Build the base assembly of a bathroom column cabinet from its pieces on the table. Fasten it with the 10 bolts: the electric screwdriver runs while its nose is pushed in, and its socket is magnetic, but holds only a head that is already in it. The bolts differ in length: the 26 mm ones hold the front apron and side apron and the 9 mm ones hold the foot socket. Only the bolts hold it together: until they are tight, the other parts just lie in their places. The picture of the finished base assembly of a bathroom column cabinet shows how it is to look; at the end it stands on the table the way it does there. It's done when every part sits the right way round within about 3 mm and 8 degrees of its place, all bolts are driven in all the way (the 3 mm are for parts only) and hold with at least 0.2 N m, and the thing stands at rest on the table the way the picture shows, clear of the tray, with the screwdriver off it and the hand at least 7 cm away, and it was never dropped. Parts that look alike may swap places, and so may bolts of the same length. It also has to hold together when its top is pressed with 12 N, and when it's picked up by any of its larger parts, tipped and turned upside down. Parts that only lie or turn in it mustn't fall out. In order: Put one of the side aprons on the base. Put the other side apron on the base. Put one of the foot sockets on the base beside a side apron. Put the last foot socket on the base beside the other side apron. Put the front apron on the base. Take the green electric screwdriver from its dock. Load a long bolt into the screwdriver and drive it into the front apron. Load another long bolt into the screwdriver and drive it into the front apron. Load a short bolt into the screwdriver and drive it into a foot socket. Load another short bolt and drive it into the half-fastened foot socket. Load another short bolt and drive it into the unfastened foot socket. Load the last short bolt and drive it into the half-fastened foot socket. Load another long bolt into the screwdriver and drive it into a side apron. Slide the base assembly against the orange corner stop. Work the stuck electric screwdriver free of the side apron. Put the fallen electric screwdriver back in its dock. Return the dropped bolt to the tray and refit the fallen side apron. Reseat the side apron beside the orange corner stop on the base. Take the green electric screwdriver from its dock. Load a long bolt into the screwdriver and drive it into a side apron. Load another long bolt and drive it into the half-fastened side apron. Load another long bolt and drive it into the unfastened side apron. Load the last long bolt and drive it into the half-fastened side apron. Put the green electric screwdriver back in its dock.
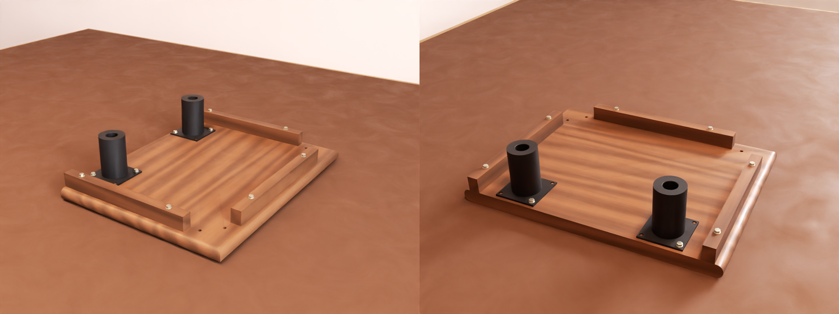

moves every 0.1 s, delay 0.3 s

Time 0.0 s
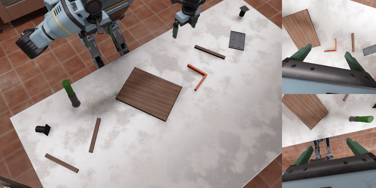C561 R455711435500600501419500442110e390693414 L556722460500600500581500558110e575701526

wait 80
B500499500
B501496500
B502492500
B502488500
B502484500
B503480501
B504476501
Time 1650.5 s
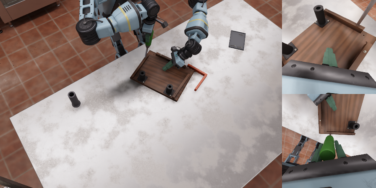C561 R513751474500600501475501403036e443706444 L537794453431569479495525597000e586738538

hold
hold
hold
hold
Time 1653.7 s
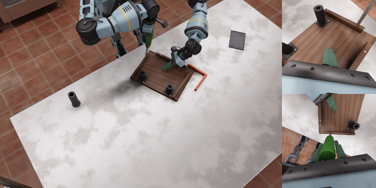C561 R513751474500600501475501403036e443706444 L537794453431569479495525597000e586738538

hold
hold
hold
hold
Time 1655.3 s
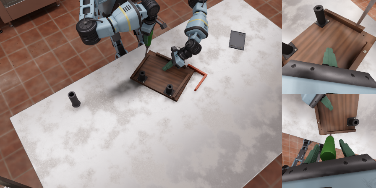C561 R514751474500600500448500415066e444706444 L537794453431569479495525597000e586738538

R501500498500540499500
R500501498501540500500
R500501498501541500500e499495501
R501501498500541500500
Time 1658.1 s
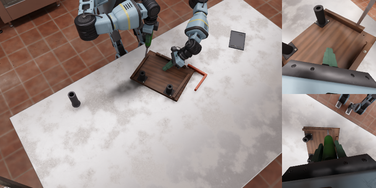C561 R513751473499600500525500597036e442700444 L537794453431569479495525597000e587739538

R502501504501493500500
R502501503500485500500
R501501502500482500500
R500501501500482500500
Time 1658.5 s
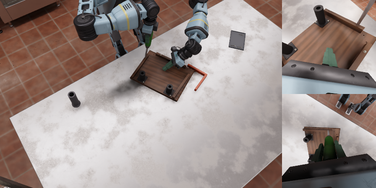C561 R513751474499600501523499597036e442700444 L537794453431569479495525597000e587739538

R499501501500482500500e498498500
R499501501501481500500
R499501500501481500500
R499501500501482500500
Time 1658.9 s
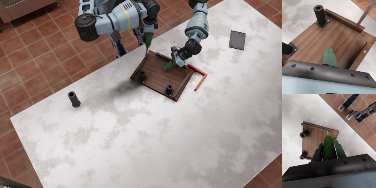C561 R513751475499600500496500600036e443700444 L537794453431569479495525597000e587738538

R499501500500482500500
R500501500500482500500
R500501500501482501500
R499501500501482501500
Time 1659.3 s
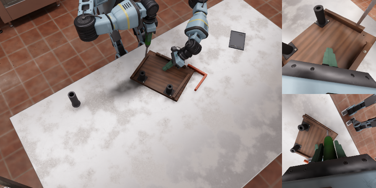C561 R512751476500600501468499595036e442701444 L537794453431569479495525597000e587738538

R499501500500482500500
R498501500500482500500
R498501499500481500500
R499501499501481500500e498498500
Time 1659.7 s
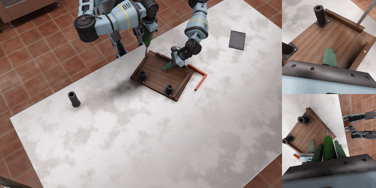C561 R511751476499600501443499582036e442702444 L537794453431569479495525597000e587738538

R499501499501482500500
R499500498500482501500
R499500498500482500500
R499501498500482500500
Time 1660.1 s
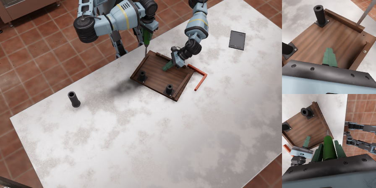C561 R511751477500600501422499562036e441702444 L537794453431569479495525597000e587739538

R498501498500482500500
R499501498500482500500
R499501498500482501500
R499501498500482501500
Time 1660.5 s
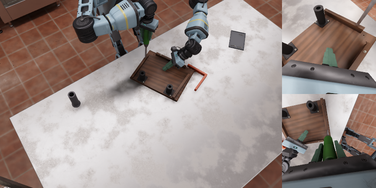C561 R510751476500600500407499538036e440703443 L537794453431569479495525597000e587739538

R499501498501482500500
R498501497501481500500e496499500
R498501497500481500500
R498501498500482500500
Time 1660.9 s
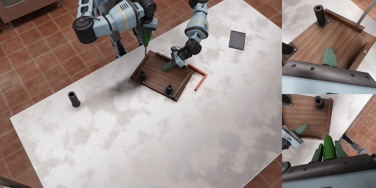C561 R509751476499600500401499511036e440704443 L537794453431569479495525597000e587739538

R498501497500482501500
R498501497500482501500
R498501497500482500500
R498501497500482500500
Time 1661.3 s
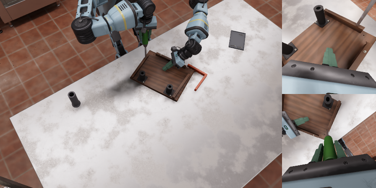C561 R508751476500600501402500482036e438704443 L537794453431569479495525597000e588739538

R499501497500482501500
R499501496500482501500
R500502496500482501500e498499500
R500502496500482501500
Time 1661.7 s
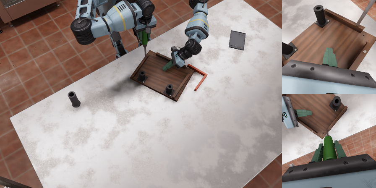C561 R507751475500600500411500455036e438706443 L537794453431569479495525597000e588739539

R500502496500481500500
R500501496500482500500
R500501495500482500500
R501501496500482501500
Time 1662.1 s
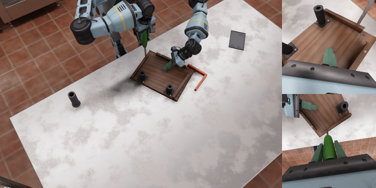C561 R507751474500600501427500432036e437706443 L537794453431569479495525597000e587738538

R500501496500482501500
R501501496500482500500
R500501495500482500500
R500501495500482500500
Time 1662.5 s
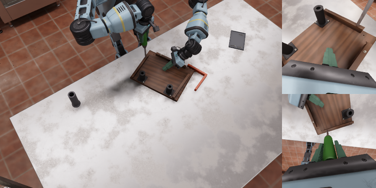C561 R507751473499600501449500414036e437707443 L537794453431569479495525597000e587738538

R501501496500489500500
hold
hold
hold
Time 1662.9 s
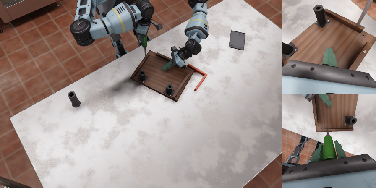C561 R507751472500600501474501403036e436708443 L537794453431569479495525597000e587738538

hold
hold
hold
hold
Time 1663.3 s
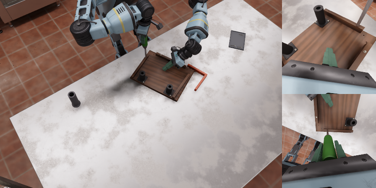C561 R507751472500600501475501403036e436708443 L537794453431569479495525597000e587738538

hold
hold
hold
R500501499500499501500
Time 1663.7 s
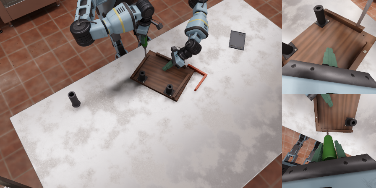C561 R507751472500600501474501403036e436708443 L537794453431569479495525597000e587738538

hold
R501501498500500500500
Re499496500
hold
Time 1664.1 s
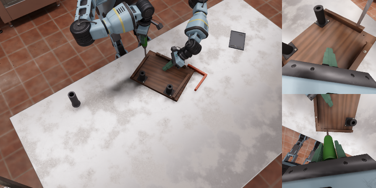C561 R507751472499600501475501403036e437708443 L537794453431569479495525597000e587738538

hold
hold
hold
hold
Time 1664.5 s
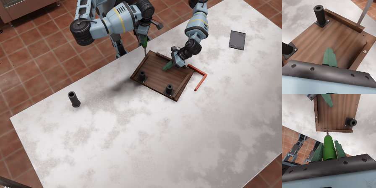C561 R507751472500600501475501403036e436707443 L537794453431569479495525597000e587738538

hold
hold
hold
hold
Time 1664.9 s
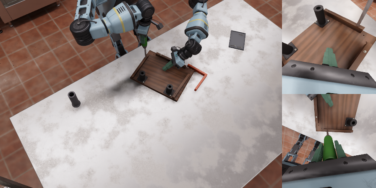C561 R507751472500600501475501403036e436707443 L537794453431569479495525597000e587738538

hold
hold
hold
hold
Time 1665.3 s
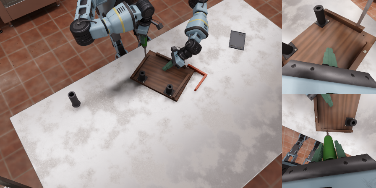C561 R507751472500600501475501403036e436707443 L537794453431569479495525597000e587738538

hold
hold
hold
hold
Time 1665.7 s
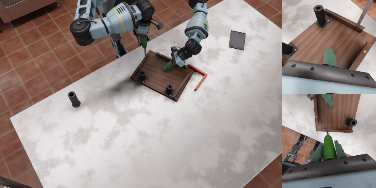C561 R507751472500600501475501403036e436707443 L537794453431569479495525597000e587738538

hold
hold
hold
hold
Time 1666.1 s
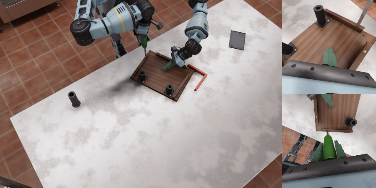C561 R507751472500600501475501403036e436707443 L537794453431569479495525597000e587738538

hold
hold
hold
hold
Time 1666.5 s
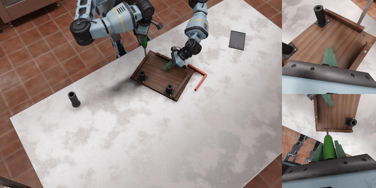C561 R507751472500600501475501403036e436707443 L537794453431569479495525597000e587738538

hold
hold
hold
hold
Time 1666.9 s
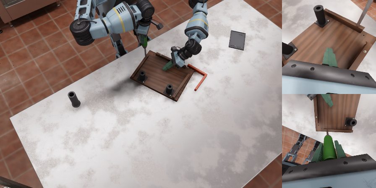C561 R507751472500600501475501403036e436707443 L537794453431569479495525597000e587738538

hold
hold
hold
hold
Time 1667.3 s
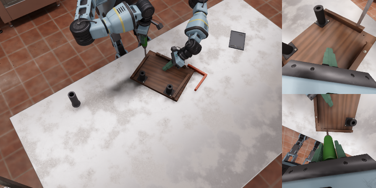C561 R507751472500600501475501403036e436707443 L537794453431569479495525597000e587738538

hold
hold
hold
hold
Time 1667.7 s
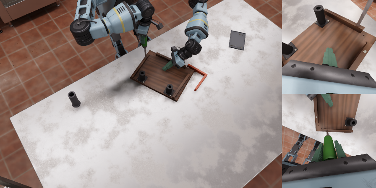C561 R507751472500600501475501403036e436707443 L537794453431569479495525597000e587738538

hold
hold
R500501498500500500530
hold
